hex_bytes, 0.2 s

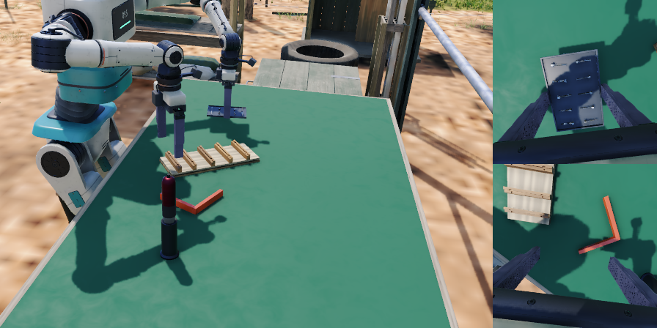R -178 671 1359, 0 100 0, 46 0 -89, 128. L -28 772 1877, 0 100 0, 1 0 -100, 96. Base. Camera 1598, 3 47 88, 100 -6 0

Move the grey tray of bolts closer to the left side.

8008008008008008000007CC8E88727F9801932547800800800
